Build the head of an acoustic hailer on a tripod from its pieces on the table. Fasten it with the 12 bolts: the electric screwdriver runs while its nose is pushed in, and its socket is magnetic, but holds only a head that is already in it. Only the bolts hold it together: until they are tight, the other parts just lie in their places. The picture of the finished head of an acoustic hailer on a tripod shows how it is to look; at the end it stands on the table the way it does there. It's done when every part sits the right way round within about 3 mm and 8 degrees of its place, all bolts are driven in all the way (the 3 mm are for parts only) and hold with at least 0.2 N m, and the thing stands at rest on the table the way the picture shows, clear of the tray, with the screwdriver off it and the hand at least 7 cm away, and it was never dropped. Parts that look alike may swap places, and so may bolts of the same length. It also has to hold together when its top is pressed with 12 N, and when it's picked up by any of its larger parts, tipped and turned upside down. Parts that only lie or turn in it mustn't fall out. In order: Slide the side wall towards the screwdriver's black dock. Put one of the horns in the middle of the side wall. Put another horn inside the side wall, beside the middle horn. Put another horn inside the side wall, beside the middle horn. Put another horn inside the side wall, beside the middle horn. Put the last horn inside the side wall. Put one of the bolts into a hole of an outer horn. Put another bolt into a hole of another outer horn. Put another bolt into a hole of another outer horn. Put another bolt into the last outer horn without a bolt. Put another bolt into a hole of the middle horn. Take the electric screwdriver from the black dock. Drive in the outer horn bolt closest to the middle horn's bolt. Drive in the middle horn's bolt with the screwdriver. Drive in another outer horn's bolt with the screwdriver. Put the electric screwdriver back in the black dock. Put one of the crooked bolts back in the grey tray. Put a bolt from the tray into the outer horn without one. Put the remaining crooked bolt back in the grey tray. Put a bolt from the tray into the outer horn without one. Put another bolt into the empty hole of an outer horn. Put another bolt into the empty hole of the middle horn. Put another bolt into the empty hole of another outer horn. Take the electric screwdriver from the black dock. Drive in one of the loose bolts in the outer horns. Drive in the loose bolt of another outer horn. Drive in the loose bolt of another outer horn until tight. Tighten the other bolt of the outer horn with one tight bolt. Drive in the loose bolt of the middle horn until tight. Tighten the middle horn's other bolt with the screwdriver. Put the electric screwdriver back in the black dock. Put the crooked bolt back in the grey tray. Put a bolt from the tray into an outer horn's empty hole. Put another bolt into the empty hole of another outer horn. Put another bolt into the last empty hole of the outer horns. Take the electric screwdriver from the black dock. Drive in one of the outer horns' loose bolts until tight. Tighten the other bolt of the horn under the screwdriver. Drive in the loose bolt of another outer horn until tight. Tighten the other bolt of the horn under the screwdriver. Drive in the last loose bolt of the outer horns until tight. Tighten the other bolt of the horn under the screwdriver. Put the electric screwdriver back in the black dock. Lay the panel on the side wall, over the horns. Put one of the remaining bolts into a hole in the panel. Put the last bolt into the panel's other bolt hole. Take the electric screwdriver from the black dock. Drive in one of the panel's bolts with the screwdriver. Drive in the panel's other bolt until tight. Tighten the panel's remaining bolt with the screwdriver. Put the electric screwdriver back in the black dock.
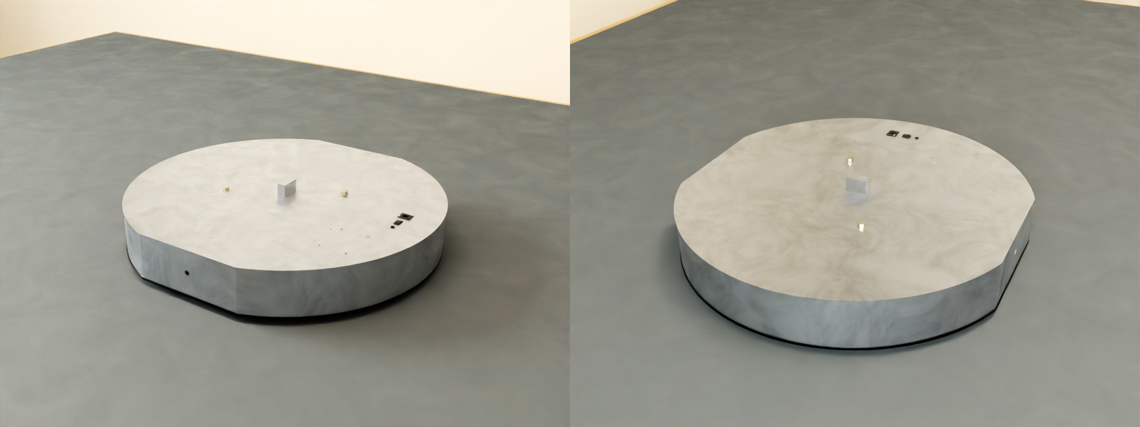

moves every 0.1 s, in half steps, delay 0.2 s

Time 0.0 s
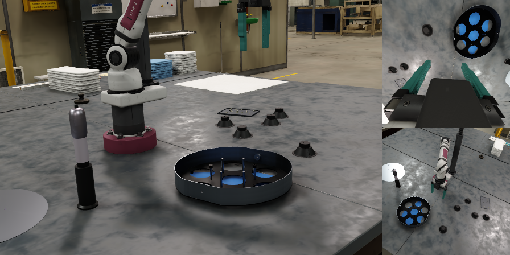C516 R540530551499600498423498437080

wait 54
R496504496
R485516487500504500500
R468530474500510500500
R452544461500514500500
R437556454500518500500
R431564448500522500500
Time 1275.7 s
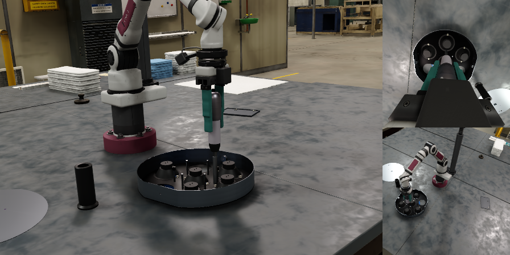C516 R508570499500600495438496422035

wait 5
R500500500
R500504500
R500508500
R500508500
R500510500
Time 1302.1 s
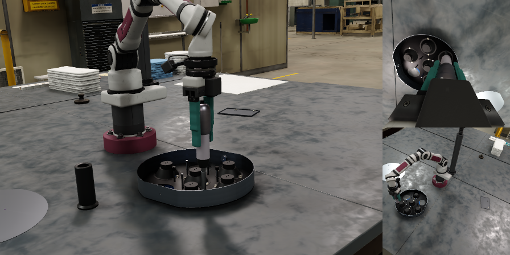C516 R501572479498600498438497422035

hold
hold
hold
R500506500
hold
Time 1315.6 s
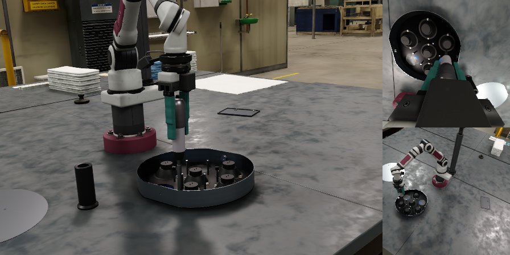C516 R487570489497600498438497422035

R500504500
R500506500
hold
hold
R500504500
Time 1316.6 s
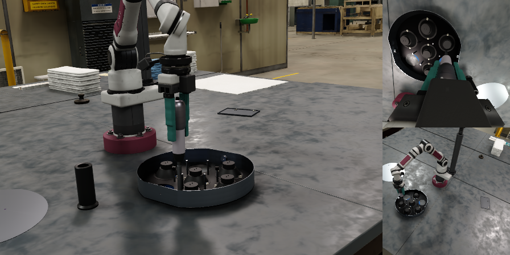C516 R487571489497600498438497422035

hold
hold
hold
R500506500
hold
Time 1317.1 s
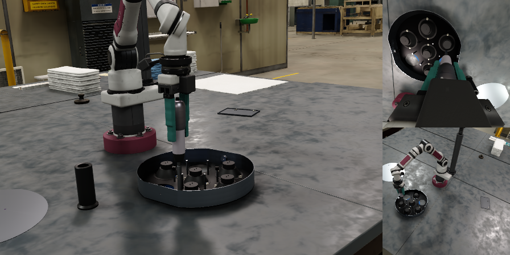C516 R487571489497600498438497422035

hold
R500506500
hold
hold
R500506500
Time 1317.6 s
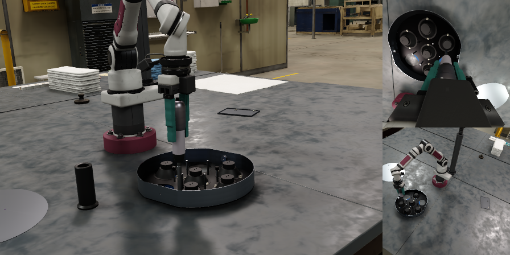C516 R487572489497600498438497422035

hold
hold
R500506500
hold
hold
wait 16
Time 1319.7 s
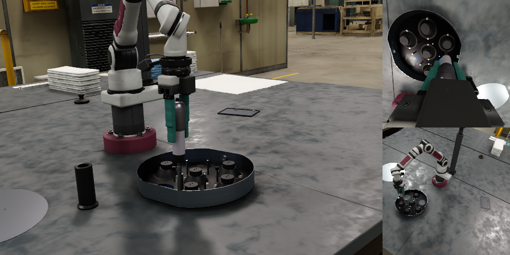C516 R487572489497600498438497422035

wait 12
R500504500
R500498500
R500494500
hold
hold
hold
hold
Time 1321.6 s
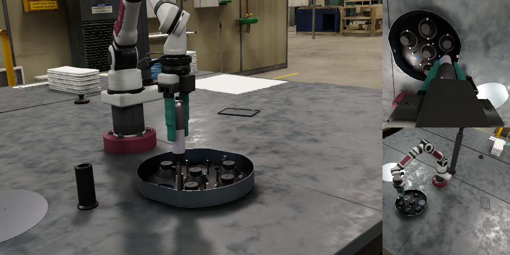C516 R487571489497600498438497422035

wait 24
R500492500
R500474500
R496454498500502500500
R486442497500508500500
R468436496500520500500
R440440494500534500500
R415446491500548500500
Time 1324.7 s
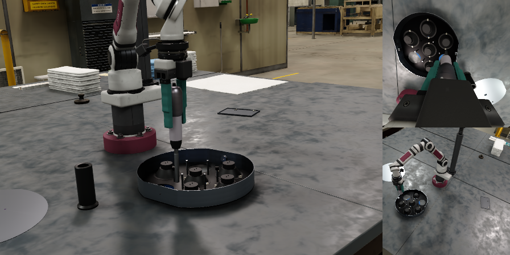C516 R484560488498600498433497426035

R399454492500556500500
R393460490500558500500
R391464490500560500500
R391468488500560502500
R391472488500560502500
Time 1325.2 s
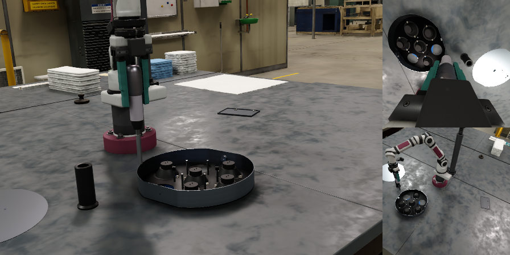C516 R461549486499600499406498465035

R393482488500556502500
R401502492498550502500
R421532493498538500500
R456568495500522500500
R486588497
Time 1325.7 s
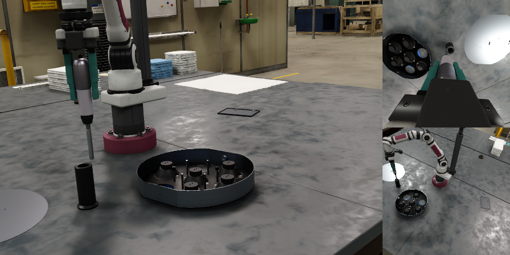C516 R436548484498600499400499509035

R502588500
R504572502
R502554502
R500538502
R500526500
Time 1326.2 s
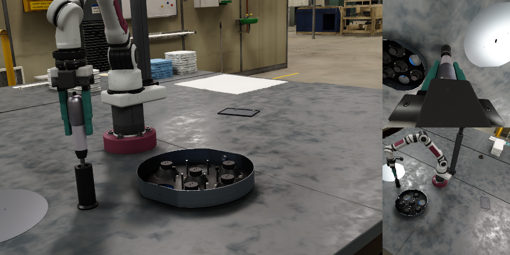C516 R435567483498600499401498513035

R500516500
hold
hold
hold
hold
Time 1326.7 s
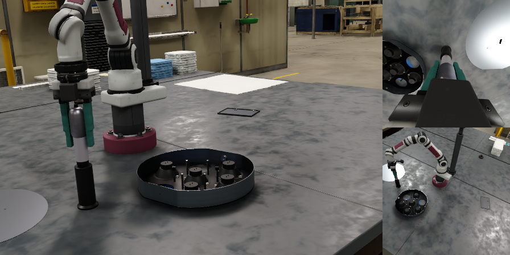C516 R435571483498600499401498513035

hold
R500500500
hold
R500502500
R500502500
R500502502
R500502502
hold
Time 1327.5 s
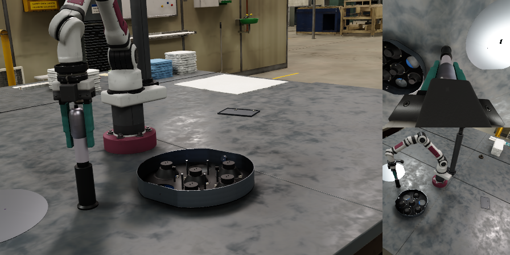C516 R435572483498600499401498513035

hold
hold
hold
hold
hold
hold
hold
R500500500
hold
hold
hold
hold
R500502502
hold
R500500502
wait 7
R500504500500500500525
hold
hold
hold
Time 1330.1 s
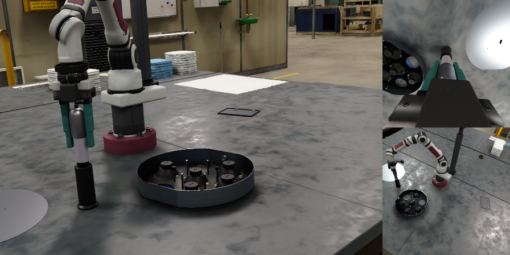C516 R435572483498600498401498513044

hold
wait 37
R500500502
R501498516
R502498534
R505498552
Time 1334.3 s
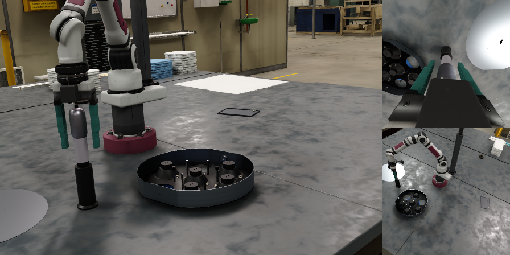C516 R435572485498600499401498513060

R508498564
R520500569502504500500
R536504568502510500500
R563508554502516500500
R588512539502522500490
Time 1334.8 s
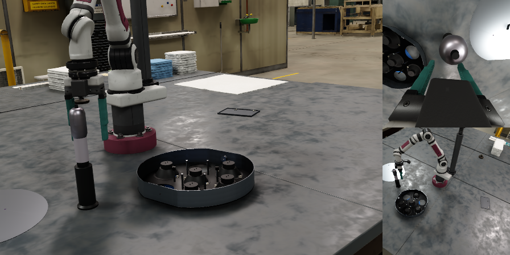C516 R439573500498600498401498516060

R603516522502524500500
R607520512502526498481
R606520504502526498500
R608518502502528498491
R608520502500528498500
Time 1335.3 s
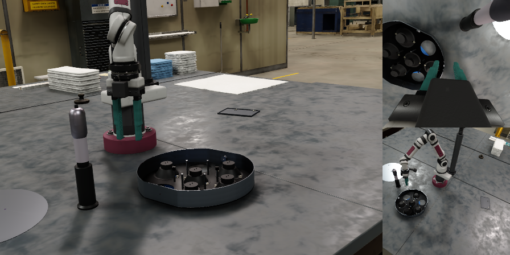C516 R464577505496600499407497536037

R608524502500526496500
R602532502500524496500
R592536503500522496500
R574538504500518496500
R556540501500514496500
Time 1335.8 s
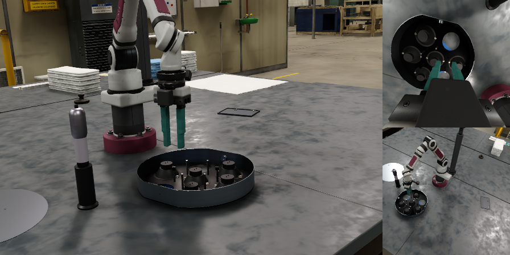C516 R490584505496600500417497556028

R536536500500510498500
R520530499500506498500
R508520500
R502508500498502498500
R500502500
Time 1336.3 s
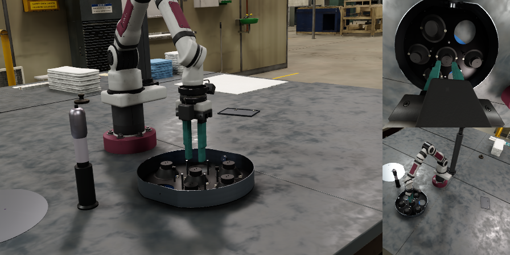C516 R498592505497600501422497562028

hold
hold
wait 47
R492494502500504500500
R478482505500510500500
R458466506500520500500
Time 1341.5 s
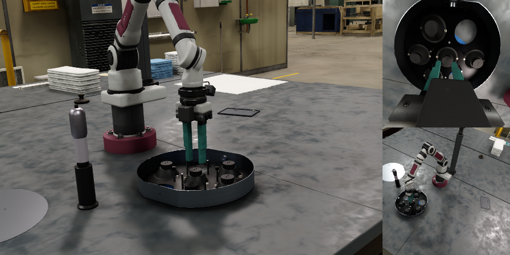C516 R498592505498600500423498563028

R439450512500530500500
R427440516500540502500
R419434519502546502500
R415434519502550502500
R411438515502552504500
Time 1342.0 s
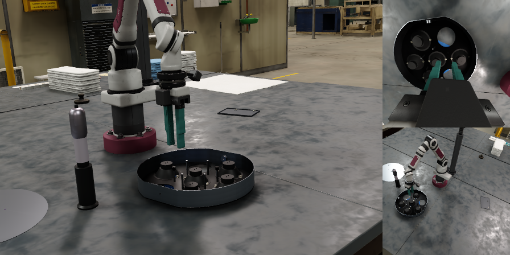C516 R482579508498600500443499582028

R404446508500554504500
R398456498500554504500
R391466488502556504500
R389478479502558504500
R390488472500558504500
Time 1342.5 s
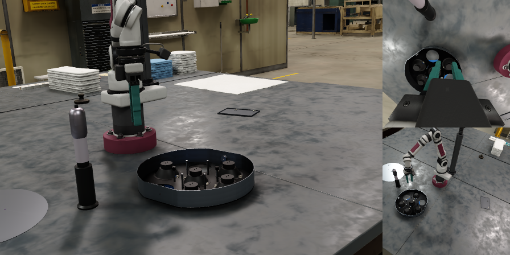C516 R457566509498600501487499599028

R390498468500558506500
R392506464500560506500
R395514460498560506500
R399522456498560504500
R401526452498560504500
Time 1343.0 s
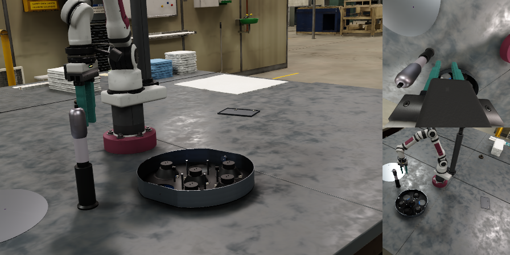C516 R430566500498600503538498592028

R401530448498558504500
R402532444498556506500
R402536442496556506500
R406538443496556504500
R409540445496554504500
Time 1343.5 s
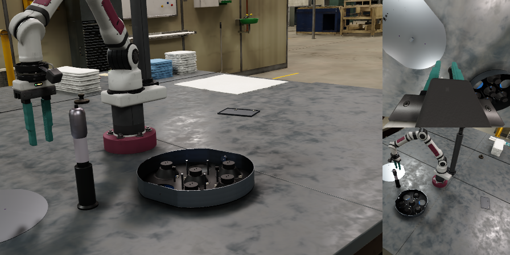C516 R404573487498600504579499562028

R411544447496552504500
R415548449496548504500
R423550452496544504500
R438552460496538504500
R450550469496530504500
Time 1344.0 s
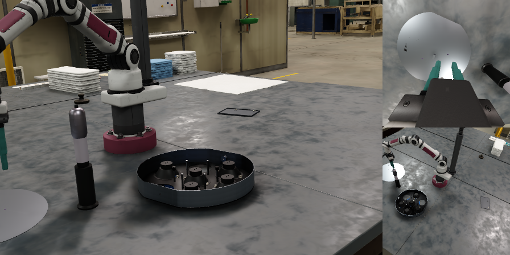C516 R382585475498600504598501522028

R467546478498522502500
R481536489498514502500
R492526496498508502500
hold
hold
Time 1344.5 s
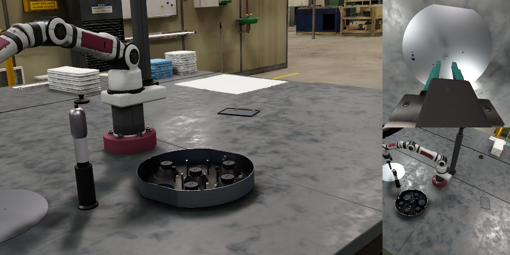C516 R374595471498600504600502504028

hold
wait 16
R500500500500500500503
R500508500
R502522500500500500496
R504532500
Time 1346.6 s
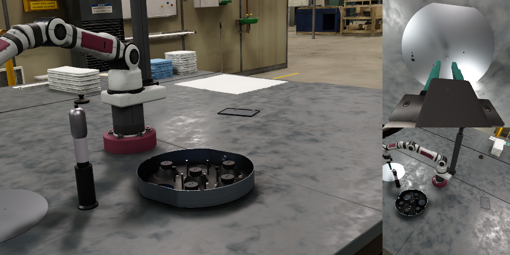C516 R374595470497600503600502503028

R502536500500500500494
R500534500
R500526498
R500516498
hold
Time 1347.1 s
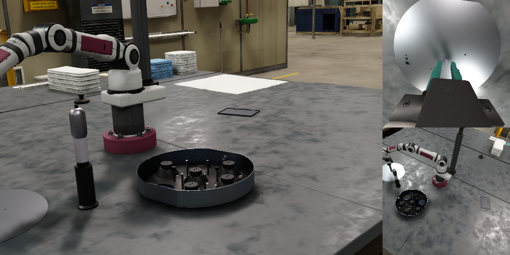C516 R375603470498600504600502503022

hold
hold
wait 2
R500502500
R498504500
R498504500
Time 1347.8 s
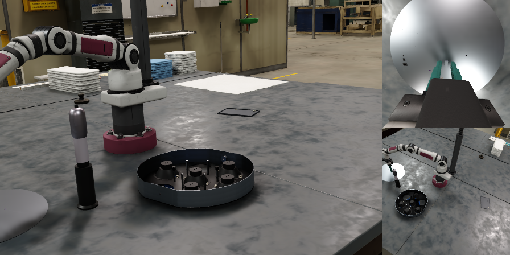C516 R375605470497600504600502503022

R500502500
hold
hold
hold
R500500500500500500477
hold
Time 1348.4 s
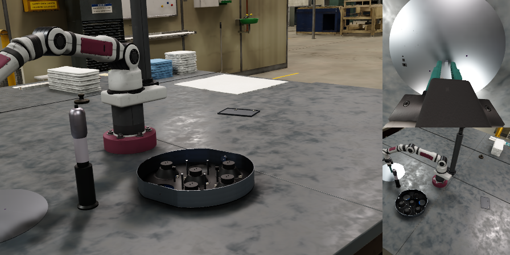C516 R374605470497600504600502503022

hold
hold
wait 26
R500490500
R498470500
R500442500500494500500
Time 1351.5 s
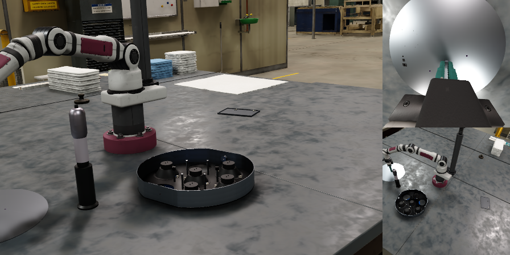C516 R375605470497600504600502503007

R502418502500484500500
R508400506500476500500
R516390507502472498500
R523388509502470498500
R526388506502468498500
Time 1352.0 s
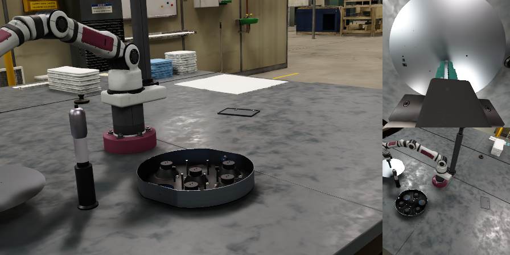C516 R376584471497600503598502518007

R526386506502468500500
R527384508502466500500
R527386510502466498500
R529388510502464498500
R537394512502464498500
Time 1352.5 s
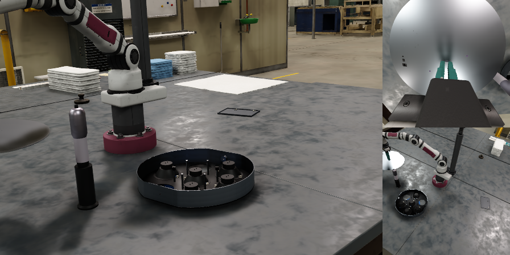C516 R383555473497600502589502546007

R547398513502462498500
R557402515502462498500
R565408514502462498500
R575416516502460498500
R583428517502460498500
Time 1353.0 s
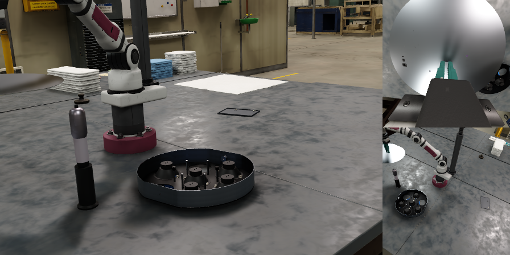C516 R396529476497600502569500573007

R593444521502460498500
R603460522502460498500
R610480524502460498500
R614502527502460498500
R616518527502460498500
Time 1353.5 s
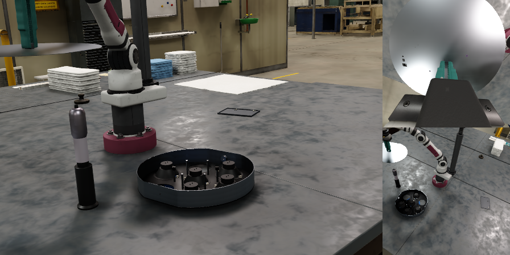C516 R420516481497600502539499592007

R612526523500460498500
R609534522500460496500
R607542520502460496500
R603550518502460498500
R601556518502460498500
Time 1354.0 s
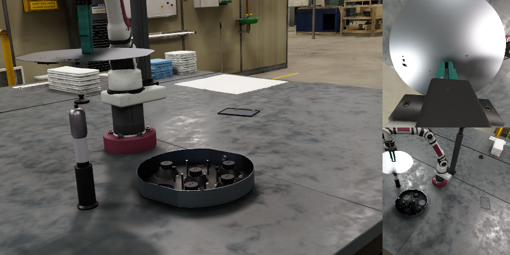C516 R448524487497600501504499600007

R599562520500460496500
R595564520500462496500
R591566523500462498500
R588568523502462498500
R586572523502462498500
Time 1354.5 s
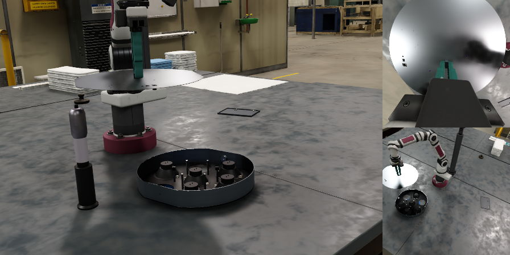C516 R473540492496600501470498595007

R581576521502464498500
R574582524500466498500
R564590526500466496500
R550598531500468496500
R536604534500468498500
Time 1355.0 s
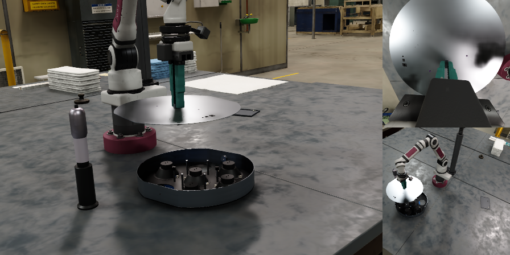C516 R493560498497600500441498581007

R524602533500470498500
R513594523502474498500
R507582516502480498500
R502568508500488500500
R500552504500494500500
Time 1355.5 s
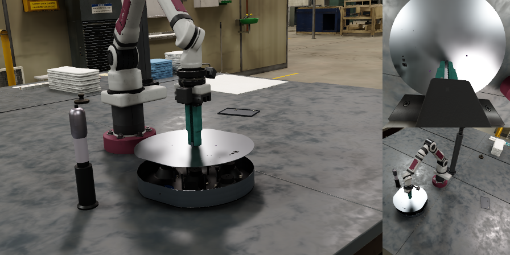C516 R498585505498600501423498564007

R502534502
R502520500
hold
hold
hold
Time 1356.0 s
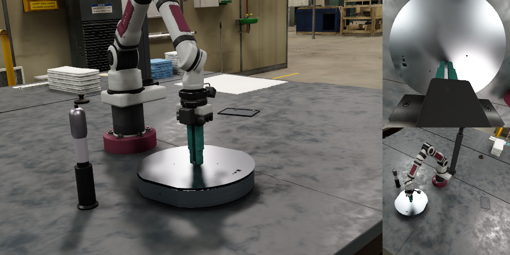C516 R499593505498600501422498562007

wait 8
R498502500
R498508502498500500500
R498508502
hold
hold
hold
